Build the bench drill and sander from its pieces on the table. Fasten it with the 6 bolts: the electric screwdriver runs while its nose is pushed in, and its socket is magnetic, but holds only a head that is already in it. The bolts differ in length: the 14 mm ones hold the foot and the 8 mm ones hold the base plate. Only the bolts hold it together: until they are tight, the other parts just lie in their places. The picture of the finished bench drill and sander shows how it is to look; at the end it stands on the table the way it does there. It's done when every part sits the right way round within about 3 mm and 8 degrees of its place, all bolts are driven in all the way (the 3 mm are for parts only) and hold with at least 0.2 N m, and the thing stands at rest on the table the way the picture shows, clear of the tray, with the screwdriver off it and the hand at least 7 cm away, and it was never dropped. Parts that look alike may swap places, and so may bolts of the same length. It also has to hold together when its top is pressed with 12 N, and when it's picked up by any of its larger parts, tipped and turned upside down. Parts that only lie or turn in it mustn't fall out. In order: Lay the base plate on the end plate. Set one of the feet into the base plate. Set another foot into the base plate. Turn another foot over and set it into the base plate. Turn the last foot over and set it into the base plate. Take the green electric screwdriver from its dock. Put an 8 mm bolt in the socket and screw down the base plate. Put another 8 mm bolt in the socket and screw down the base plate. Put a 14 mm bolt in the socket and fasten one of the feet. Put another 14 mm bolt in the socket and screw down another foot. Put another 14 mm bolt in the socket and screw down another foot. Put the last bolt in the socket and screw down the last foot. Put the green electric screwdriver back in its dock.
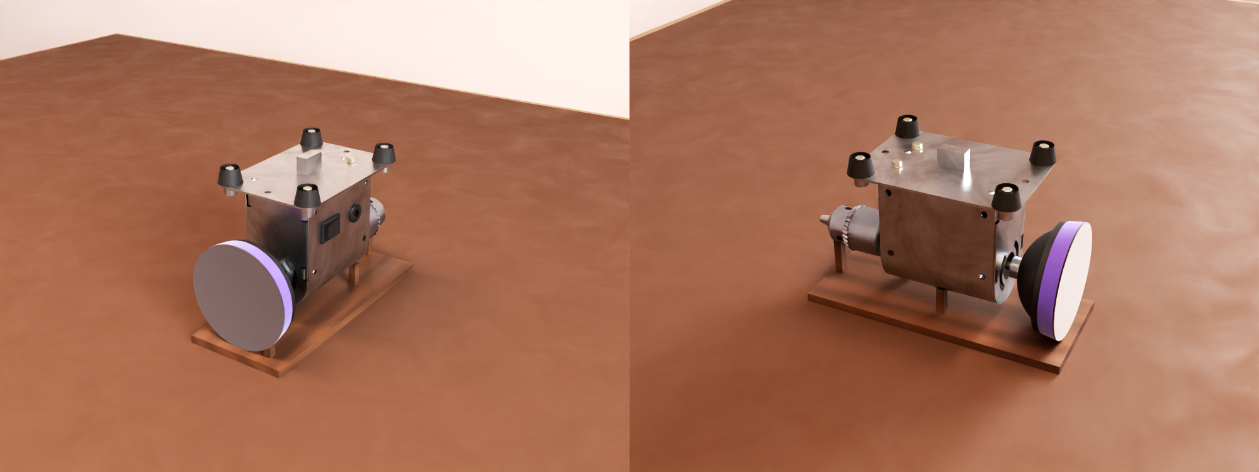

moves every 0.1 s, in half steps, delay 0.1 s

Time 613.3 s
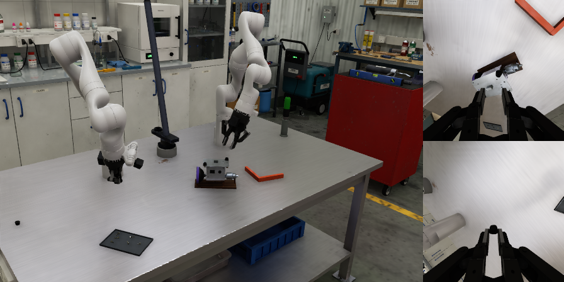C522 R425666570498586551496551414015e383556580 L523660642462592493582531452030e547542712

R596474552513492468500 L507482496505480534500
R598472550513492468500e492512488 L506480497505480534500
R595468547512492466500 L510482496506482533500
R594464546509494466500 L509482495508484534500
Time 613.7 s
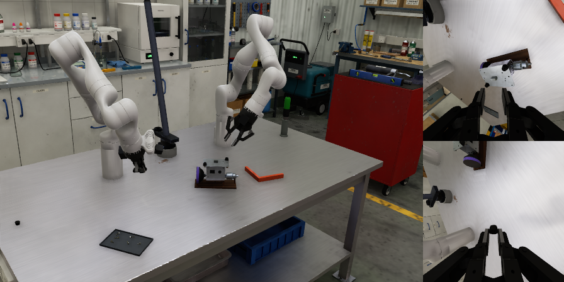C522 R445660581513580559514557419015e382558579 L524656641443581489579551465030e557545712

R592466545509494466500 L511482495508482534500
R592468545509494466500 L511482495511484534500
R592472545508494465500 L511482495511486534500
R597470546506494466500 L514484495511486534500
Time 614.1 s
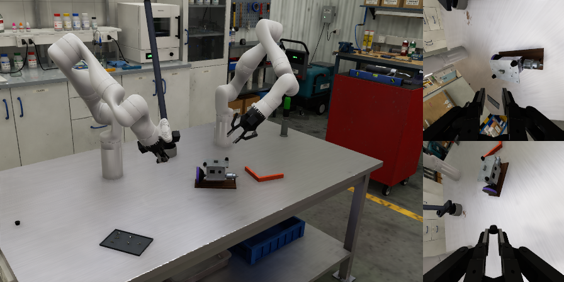C522 R462653589526572564529557423015e382559578 L526652640428568487569568476030e565549711

R599468546506496466500 L514482495511486534500
R598468548505496465500 L514480495513488534500
R595468545504498463500 L511480495513488534500
R597466546502498465500 L511482495513490534500
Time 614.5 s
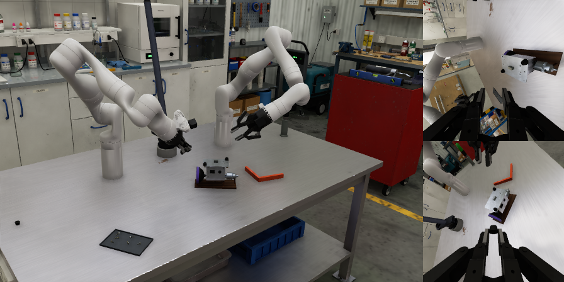C522 R485646600542561568547549427015e385564572 L529647638414548483550586490030e579558709

R596466549502498465500e512534469 L511484495515492536500
R596468555502500468500 L510484493515492536500
R594474554502502473500 L506486494516494534500
R588484557500500480500 L506486494516494534500
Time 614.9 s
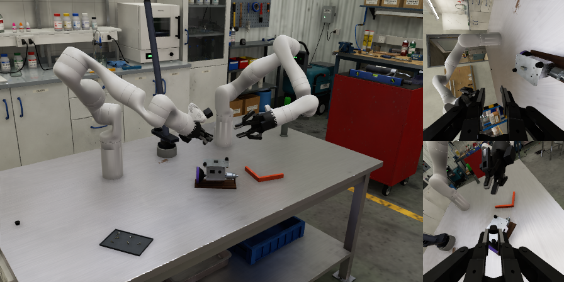C522 R503640610552550569557539428015e388569568 L531644637406530482530595501030e586566707

R579494551500502489500 L504488493516496534500
R560500542500502494500 L502490490516496534500
R537502531 L499490490516498534500
R517502515 L499490493515498536500
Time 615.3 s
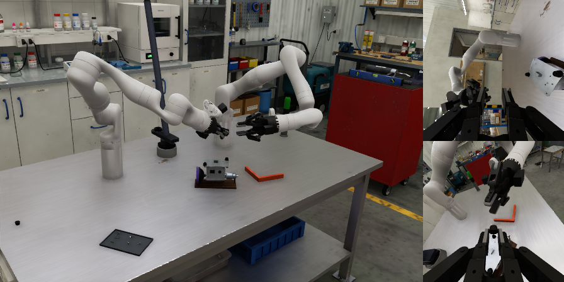C522 R518639620556547569560535428015e400572565 L532641635402506481503599515030e595579702

L496488490513500534500
L492488486515502533500
R501500499 L483488480513502529500
L475494477508500517500
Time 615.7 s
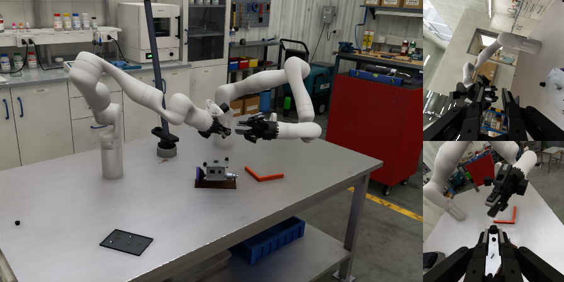C522 R518639621556546568559535428015e400572565 L531638632403485482480595526030e600591698

L474498475
L483500485
L496502496500500500500
hold
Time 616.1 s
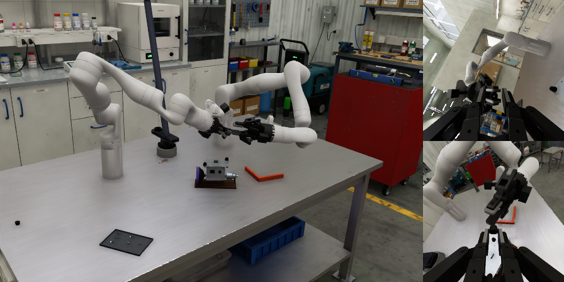C522 R518639621556546569560535428015e400572565 L527638629403482481478594527030e599593695

hold
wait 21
L497500497
L495502491
L490504487
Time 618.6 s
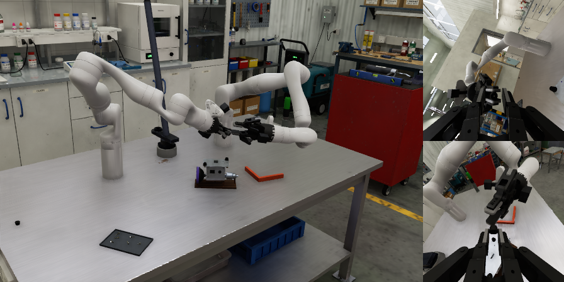C522 R518639621556546569559535428015e400572565 L527638629403482481478594527030e598593695

L489502486
L489500488
L489500491
L492500494
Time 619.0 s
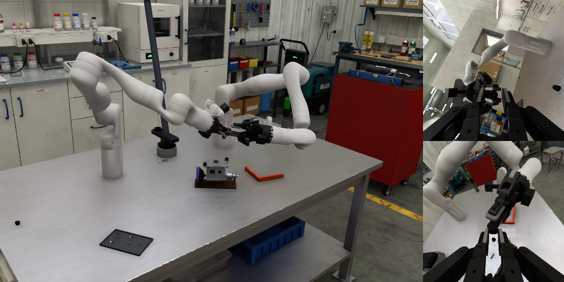C522 R518639621556546569560535428015e400572565 L525638626403482482478594526030e597594693

hold
hold
L500500500500500500470
hold
hold
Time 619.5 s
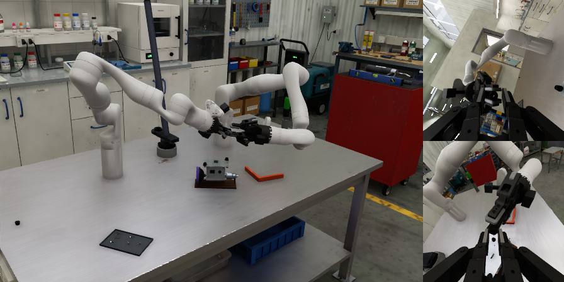C522 R518639621556546569559535428015e400572565 L524638626403482482478594527030e597594692

hold
hold
hold
hold
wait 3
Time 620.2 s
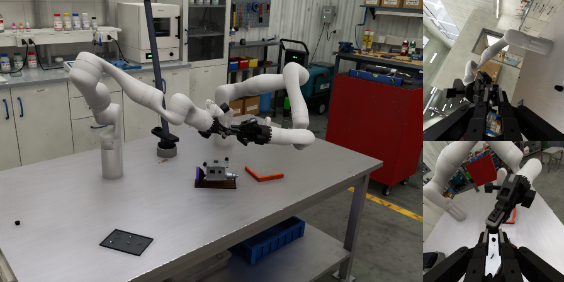C522 R518639621556546569559535428015e400572565 L524638626403482482478594527013e597594692

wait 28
R500500500500500500515
hold
hold
hold
hold
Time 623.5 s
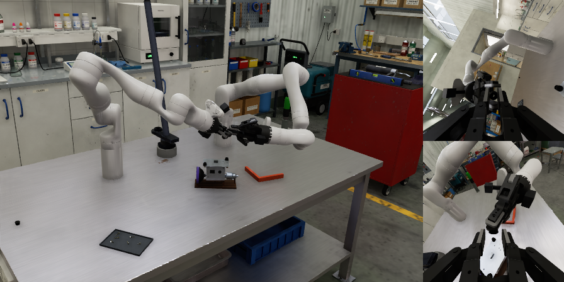C522 R518639621556546569559535428030e400572565 L524638626403482482478594527013e597594692

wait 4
R488500490 L510502507501500499500
R471502475 L521504519503502497500
R449502461 L524508519509504492500
R432502457501498504500 L512512513515508483500
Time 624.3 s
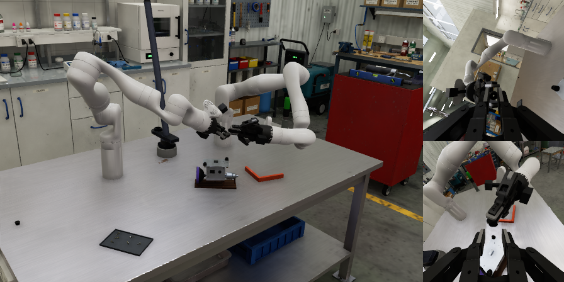C522 R516639618556547568559535427030e397572565 L526639627403483482479594528013e598593694

R419506453500500511500 L503512506519512476500
R410514456498500518500 L499514501522512474500
R403524460498500524500 L497518500523510472500
R399530461498500530500 L493524498523508472500
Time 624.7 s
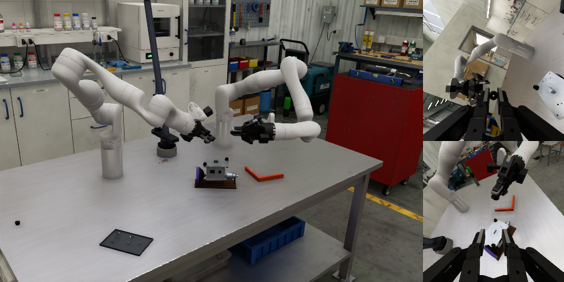C522 R499640609553551568557539427030e385569568 L527641629401500487495591541013e593586693

R398530462498500532500 L490524498523508472500
R398528459498500532500 L487524498523508472500
R399530455496502534500 L490524498523506472500
R399530452495502532500 L492522497522504471500
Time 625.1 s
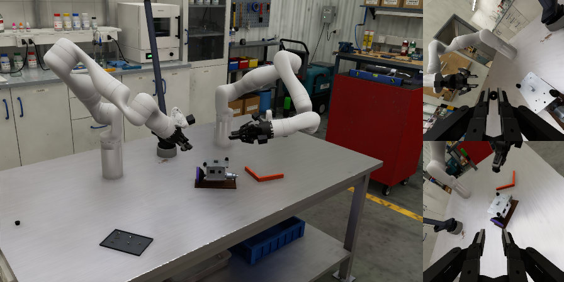C522 R478646601542562567546549426030e379562575 L525647629402521495515582556013e584579690

R399528455495502532500 L493522498522504471500
R399530458495504532500 L492520497522504471500
R400532460492504532500 L493522498522502471500
R399532461492504532500 L493522498521502469500
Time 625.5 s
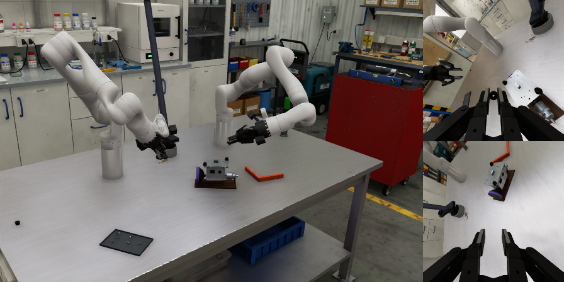C522 R456652591529572564532555423030e376558580 L524651628409541503532566568013e575574686

R399530461491504531500 L493522498519500468500
R400532460489506532500 L494522497519500468500
R402532458489506532500e498492510 L496522496519498468500
R402530458488506531500 L494522497519498468500
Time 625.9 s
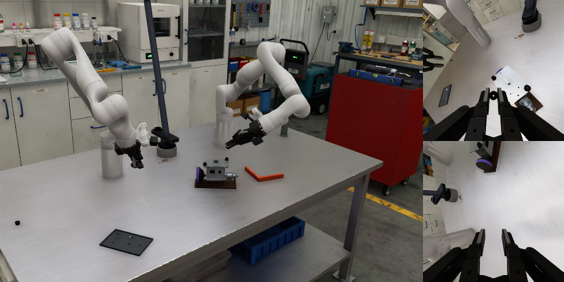C522 R432660582513581557514556418030e375554585 L522657628422561512546544577013e561568682

R401528457487506529500 L494524497518498469500
R400526460487506529500 L497522497516498468500
R400528460487508529500 L497522500516496468500
R398530459487508529500 L497520500515496466500
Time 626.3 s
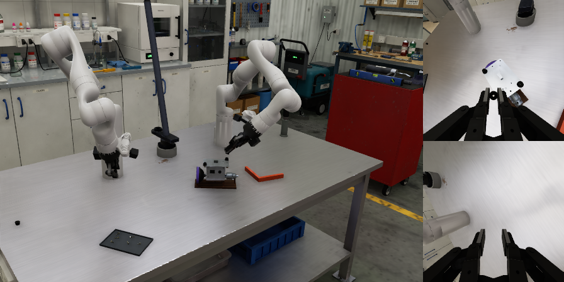C522 R414665575500586551501551414030e374553586 L522661627435574519551525582013e553567680

R395530459484508529500 L499526501513494468500
R395526459482506528500 L497530500512494469500
R398524459482506528500e494496506 L499536501509496478500
R398524459482508528500 L497538500505500487500e473512484
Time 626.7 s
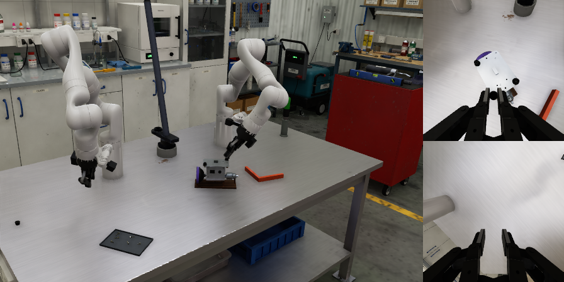C522 R392671566485589543486541410030e374552587 L521667627453585524551504586013e542566677

R399526461481508526500 L501532501
R400526462480508525500
R402526464480508525500 L501500499
R402524461480508525500
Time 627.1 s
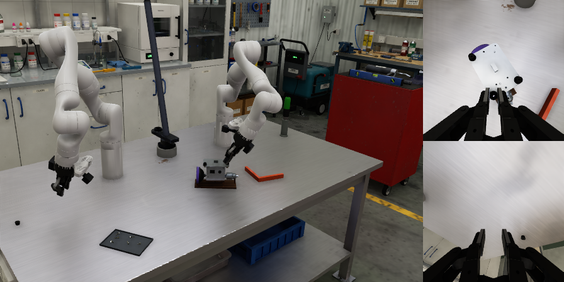C522 R371677558471590533474526407030e372553587 L521673628457587526551499586013e539568675

R403526460478506524500
R403528460478504521500
R410540467484504515500e482522481
R421552476488502511500
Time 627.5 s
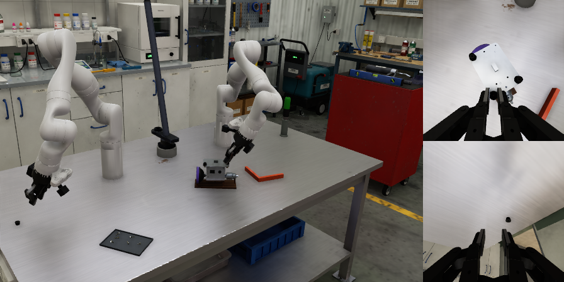C522 R350682550458588522466508406030e371555585 L521673627457587526551499586013e539568675

R447558487493500507500
R473550495
R492532497
hold
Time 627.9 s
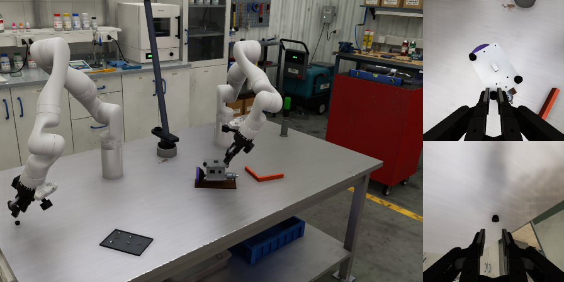C522 R338694547454587519464501407030e367562579 L521673627457587526551499586013e539568675

hold
R501500499
hold
hold
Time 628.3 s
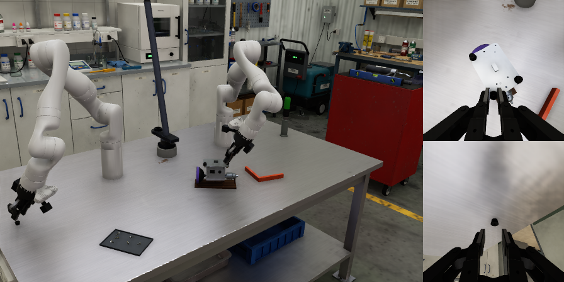C522 R338695547454587518465501406030e367562579 L521673627457587526551499586013e539568675

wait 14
R497506500 L500502500
R494512500 L500506500
R493518501 L500510500
R490518501 L500510500
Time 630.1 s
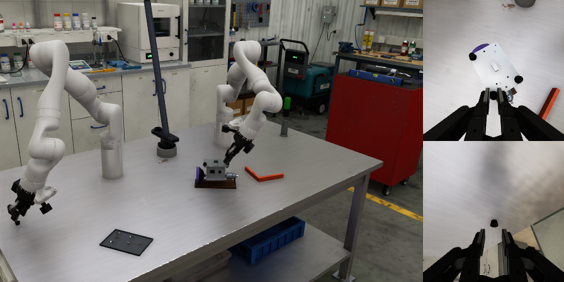C522 R337697547454587518465501406030e367563578 L521673627457587526551499586013e539568674

R491518503 L500508500
R491514503 L499506501
R494510503
R494510503
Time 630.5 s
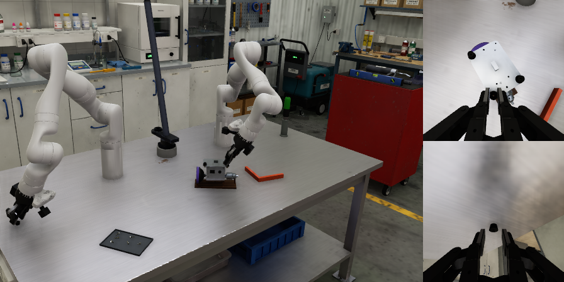C522 R335700548454587518465501406030e366565576 L521675627457587526551499586013e539569674

hold
hold
R500500500500500500470
hold
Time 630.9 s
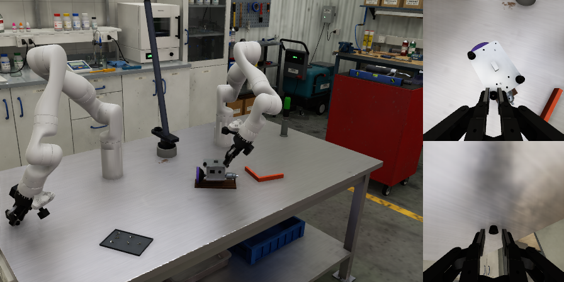C522 R334701548454587518465501406030e366566576 L521675628457587526551499586013e539569674

hold
hold
hold
hold
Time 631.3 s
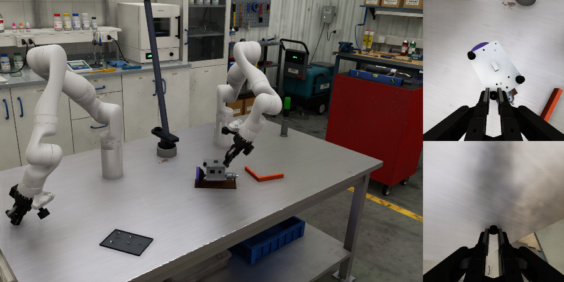C522 R334701548454587518465501406015e366566576 L521675628457587526551499586013e539569674

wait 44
R500490500 L500502500500500500517
R500474500
R507450502e498470530
R521428508503500497500
R542424515509500495500
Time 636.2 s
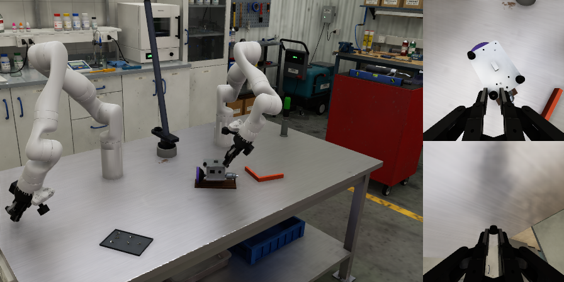C522 R335696548454587518465501406015e366562579 L521675628457587526551499586032e539569674

R567442524514502492500 L500498500
R587462530520502489500 L500490500
R595472533523500486500 L501474499
R597476535524500485500 L503460500497498506500
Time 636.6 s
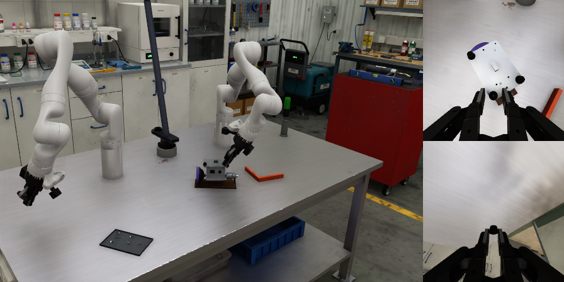C522 R348683553459587525465510407015e370555585 L521675628457586526551499586030e539568674

R601478536524500485500 L503452503495494518500
R602476535524500485500e515510483 L503454506494490528500
R601476536524500482500 L501462504491490534500
R600474538523502481500 L503468503489490538500
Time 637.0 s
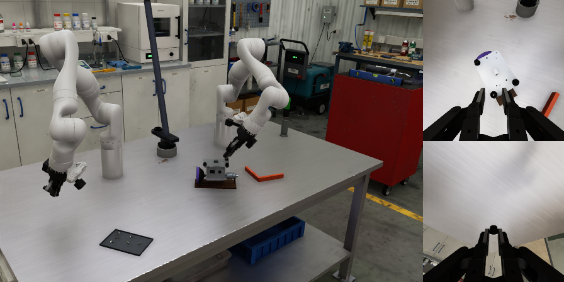C522 R369677560467586539468529410015e374556583 L521665628447582522547508588030e544565679

R601474542523502481500 L508470503489488538500
R601474542523500481500 L510472504491488537500
R601476539523500481500 L510474504489488538500
R598476533523502481500 L511476506489488538500
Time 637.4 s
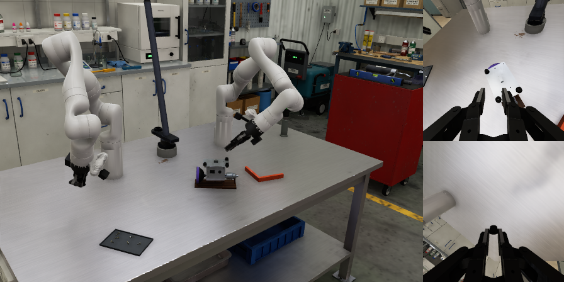C522 R390671568479583552473546416015e377557581 L522658629426567511536526590030e558565684

R598474533520502481500 L513476507488488537500
R600474535520502481500e510520476 L513474507488488537500
R601474536522502479500 L514474509489488535500
R601474536522502479500 L517474509489486535500
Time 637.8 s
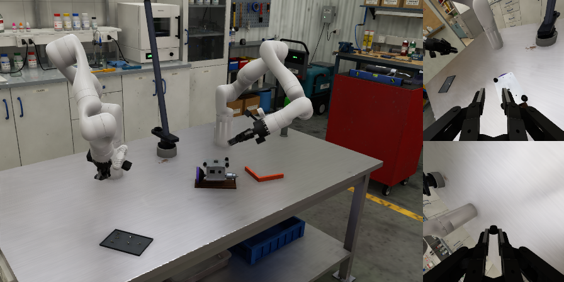C522 R413665577491575565481563425015e382561576 L525652630409542497517542589030e574570689

R602474538519502479500 L517474509488486537500
R601474539517502478500 L518476510488486537500e553534515
R600472538517504478500 L517476512489488535500
R600472538517506478500 L515476510489488535500
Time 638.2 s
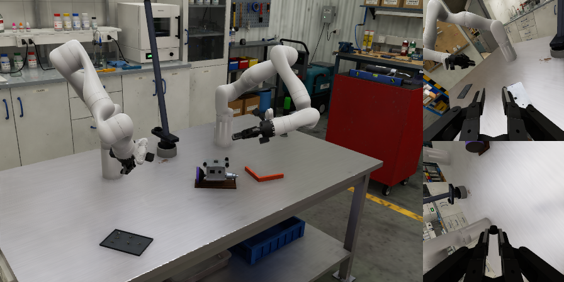C522 R432660584501568574490573433015e385563573 L528647632403521487499551586030e582574692

R598472536517504478500 L514480509489486535500
R598472536516504476500 L511482506489486535500
R602470538516506476500 L510482504488486537500
R602470538516506476500 L507484502488486537500
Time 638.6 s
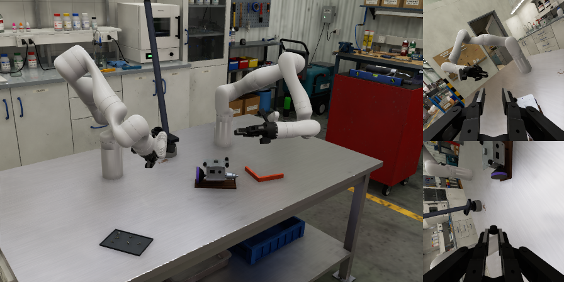C522 R453654592512557581501582442015e390567569 L531642634403495476478555581030e593583695

R602472538516506476500 L501486499489484535500
R602472538516506476500e520534475 L494488494488484534500
R602474538513508476500 L490490490489486532500
R601474536513508476500 L483492485492488527500
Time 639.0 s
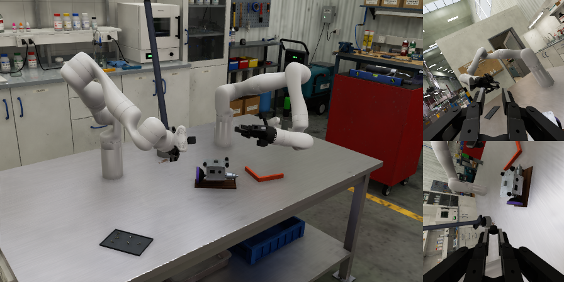C522 R475647600524545586513586451015e396573564 L532639633411468468455553572030e601595696

R600472538513508476500 L472494480495492515500
R597474540513508476500 L472498480
R595478542512508480500 L483500488
R592486545509508486500
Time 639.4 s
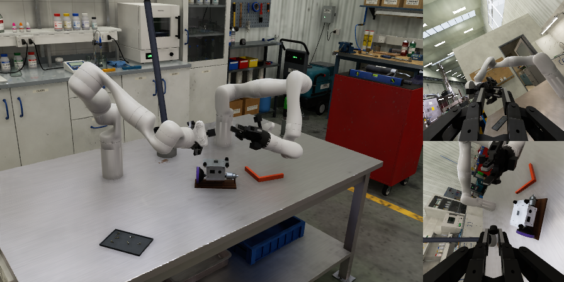C522 R498641609535530589527587460015e405581559 L527638629418456464445550567030e602603693

R587494547506506489500
R574498546
R556500538
R535502525
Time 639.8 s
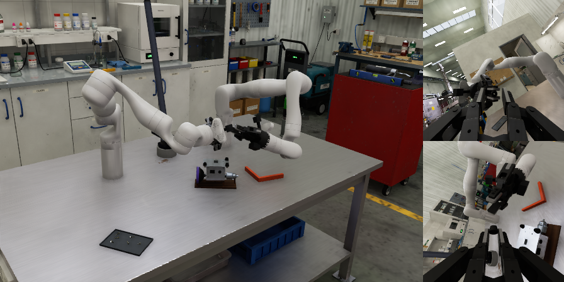C522 R515639619539524589532587463015e415584559 L527638629418456464445550567030e602603693

R515502510
hold
hold
hold
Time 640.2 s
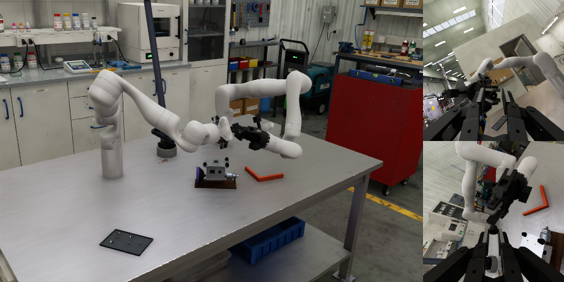C522 R518639621539524589531587462015e417585560 L527638629418456464445550567030e602603693

hold
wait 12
L496502496
L490504490
L485506487
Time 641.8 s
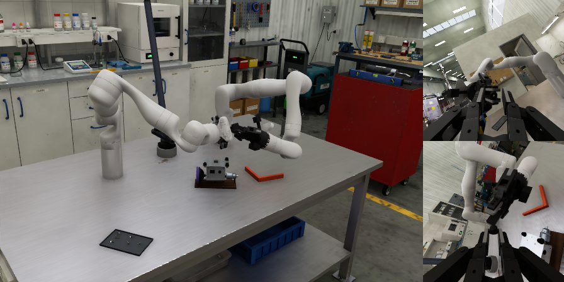C522 R518639621539525589531587462015e416584560 L526638628418456464445550567030e601604692

L483504485
L486500488
L489498488
L493500493500500500500
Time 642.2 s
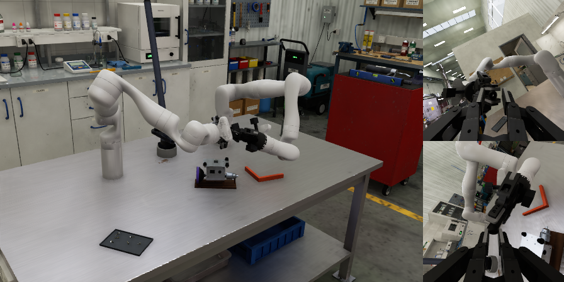C522 R518639621539525589531587462015e416584560 L523639626418456464445549567030e600605690

hold
L500500500
L500498500500500500469
hold
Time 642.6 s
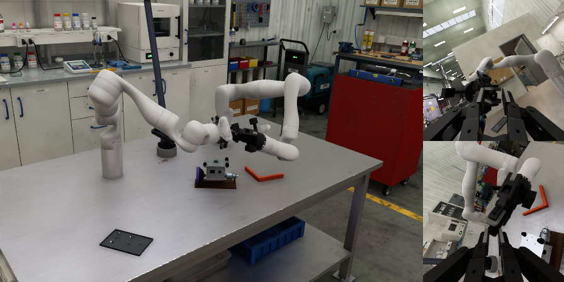C522 R518639621539525589531587462015e416584560 L523639625418456464445549567030e599605689

L500500500
hold
hold
hold
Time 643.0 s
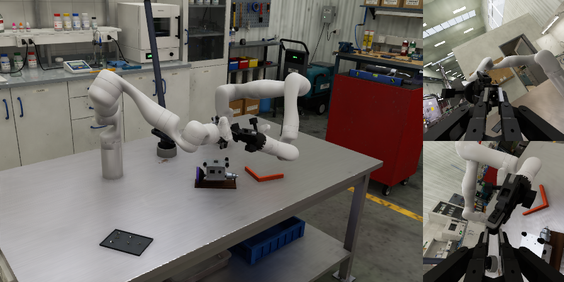C522 R518639621539525589531587462015e417584560 L523639625418456464445550567014e599605689

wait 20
R501500499500500500515
hold
hold
hold
